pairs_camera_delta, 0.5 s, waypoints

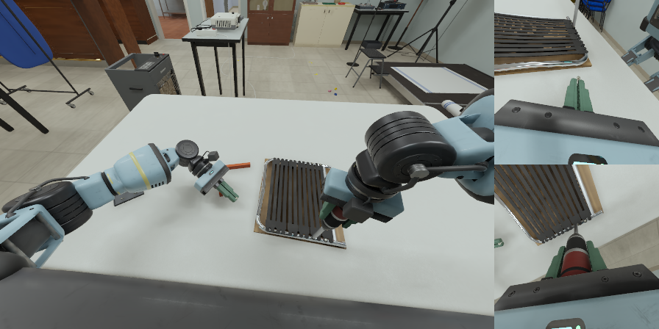R 195 118 366, -2 67 74, 91 32 -26, 37. L -44 108 541, 73 69 5, -56 63 -54, 2. Base. Head 5 50. Camera 530, 0 -65 -76

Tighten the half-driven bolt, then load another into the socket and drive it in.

R: position x=+0 y=+4 z=+4 rotation rx=+0.1 ry=-0.1 rz=+0.1 grip=-12 | L: position x=+0 y=+0 z=+0 grip=-2 | base forward=+0 left=+0 turn_left=+0.0
